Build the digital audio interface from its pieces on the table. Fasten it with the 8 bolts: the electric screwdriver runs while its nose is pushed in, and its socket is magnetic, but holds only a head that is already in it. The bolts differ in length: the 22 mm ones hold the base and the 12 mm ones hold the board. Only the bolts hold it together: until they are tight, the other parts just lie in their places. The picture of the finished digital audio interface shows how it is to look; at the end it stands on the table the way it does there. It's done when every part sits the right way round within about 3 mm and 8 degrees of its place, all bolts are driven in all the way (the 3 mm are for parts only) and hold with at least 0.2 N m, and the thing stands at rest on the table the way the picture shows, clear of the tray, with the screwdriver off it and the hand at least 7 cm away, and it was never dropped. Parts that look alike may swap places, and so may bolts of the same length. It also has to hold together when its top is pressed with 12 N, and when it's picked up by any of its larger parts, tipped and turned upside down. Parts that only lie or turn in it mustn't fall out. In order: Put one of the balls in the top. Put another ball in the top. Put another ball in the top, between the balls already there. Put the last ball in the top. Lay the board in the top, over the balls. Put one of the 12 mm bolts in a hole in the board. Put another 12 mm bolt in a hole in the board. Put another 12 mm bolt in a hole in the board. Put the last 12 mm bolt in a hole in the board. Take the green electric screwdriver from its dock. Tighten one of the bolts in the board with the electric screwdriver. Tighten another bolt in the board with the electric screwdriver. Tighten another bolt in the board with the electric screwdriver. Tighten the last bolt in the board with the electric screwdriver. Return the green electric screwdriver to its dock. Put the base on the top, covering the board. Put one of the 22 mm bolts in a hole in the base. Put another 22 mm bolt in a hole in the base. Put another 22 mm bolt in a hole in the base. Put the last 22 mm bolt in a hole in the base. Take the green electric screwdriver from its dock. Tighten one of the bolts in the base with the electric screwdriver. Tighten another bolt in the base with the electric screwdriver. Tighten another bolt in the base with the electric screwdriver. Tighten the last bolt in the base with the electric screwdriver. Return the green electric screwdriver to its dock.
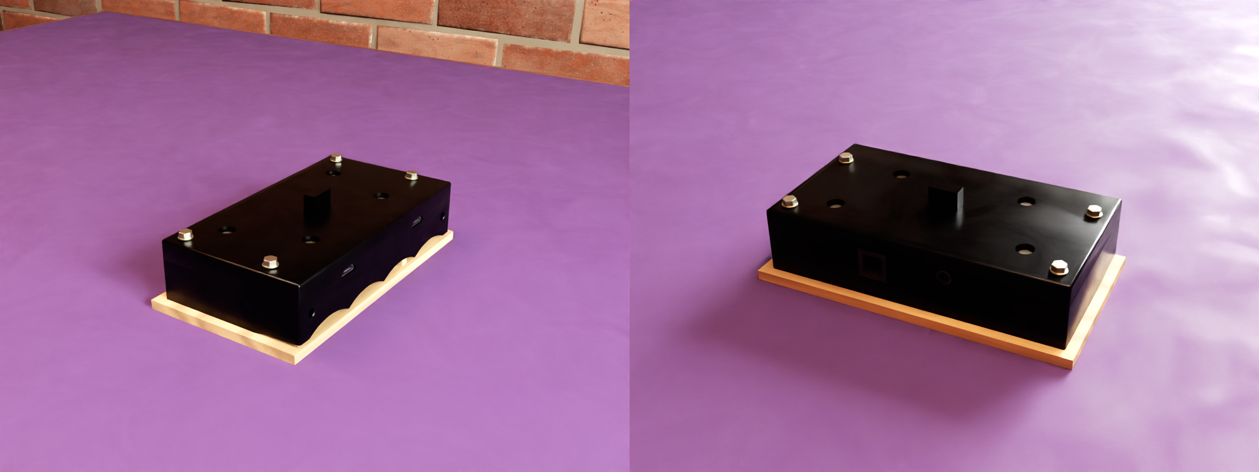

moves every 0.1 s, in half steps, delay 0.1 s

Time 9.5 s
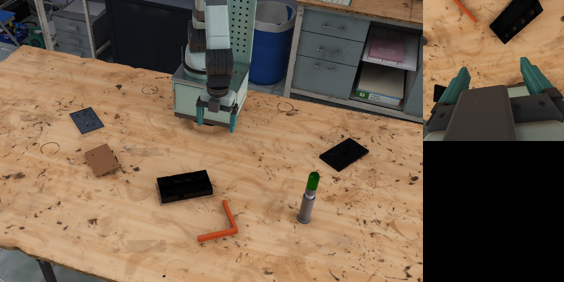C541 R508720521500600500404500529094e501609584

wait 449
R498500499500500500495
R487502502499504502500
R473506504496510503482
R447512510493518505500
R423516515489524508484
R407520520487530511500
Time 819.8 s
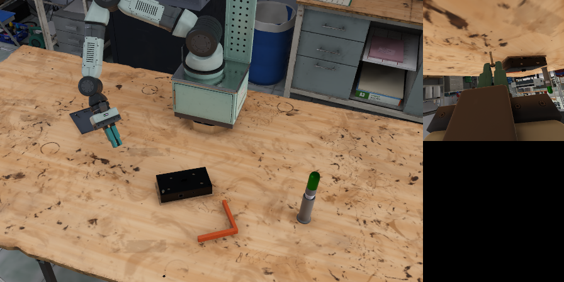C541 R423768548546569444577500564008e410663630

R585490428471476473500
R586490431474476472500
R587490431475474470500
R585490437477474471500
R588494439478474470500
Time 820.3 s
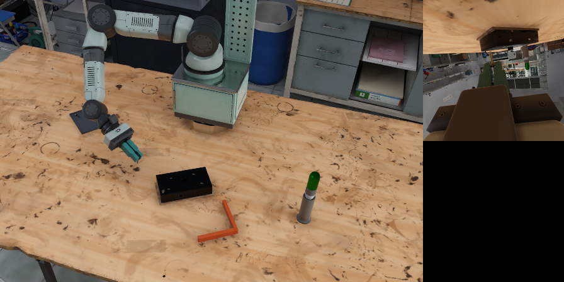C541 R445766529573540445560500580008e405684623

R579496447481478472500
R569498458484480475500e507580449
R545508472490488485500
R524518486495494493500
R507516495
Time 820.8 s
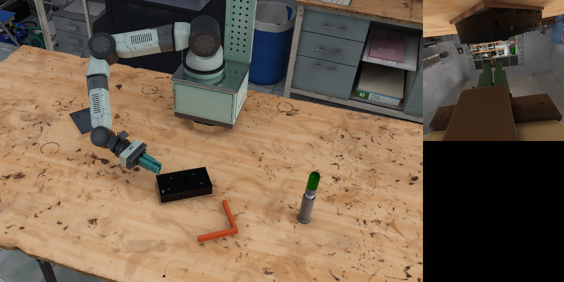C541 R462766518588517455546501589008e406704609

hold
hold
hold
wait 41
R499504497
R500510496
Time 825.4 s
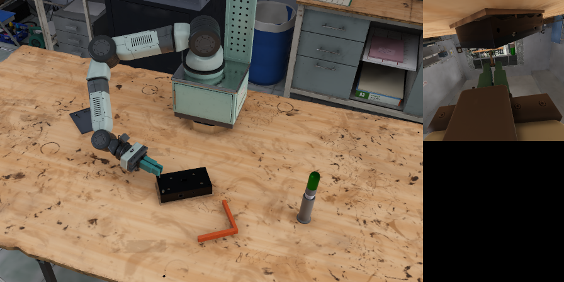C541 R463767518588516455545501589008e406707607

R499510497
R498506499
hold
hold
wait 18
R500500500503500499500
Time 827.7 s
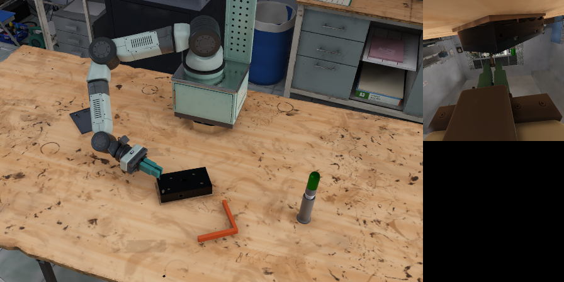C541 R463769517588516455545501589008e406708606

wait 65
R501500498
hold
hold
hold
hold
hold
hold
hold
hold
hold
hold
hold
hold
hold
hold
hold
hold
hold
hold
hold
hold
hold
R500502500
R500506500
R500512500
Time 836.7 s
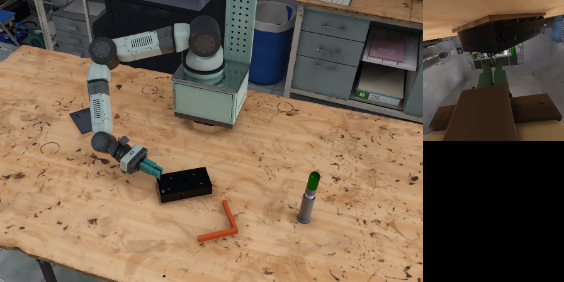C541 R463769517588516455545500589008e406708606

R500512500
R498512499
R497512501
R499510502
hold
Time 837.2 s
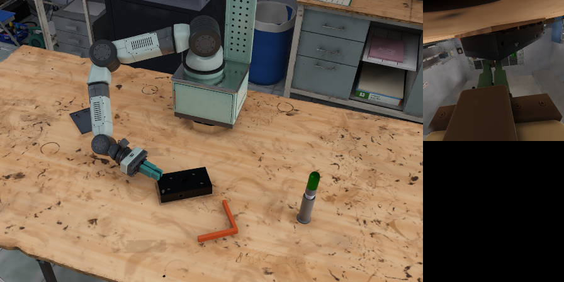C541 R462772517588516455545500589008e407710605

hold
hold
hold
hold
hold
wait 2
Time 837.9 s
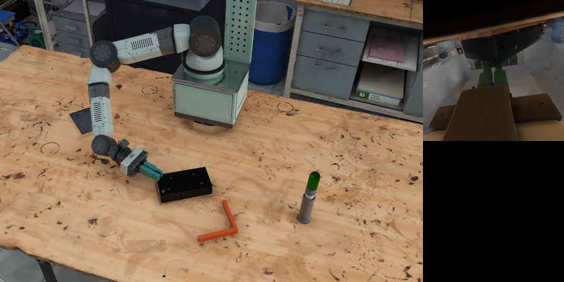C541 R462773517588516455545500589008e407710605

hold
hold
hold
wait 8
R500500500500500500514
R500500500500500500506
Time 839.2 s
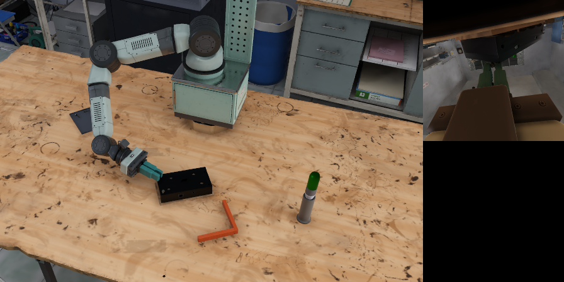C541 R462773517588516455545500589008e407710605

hold
hold
hold
hold
hold
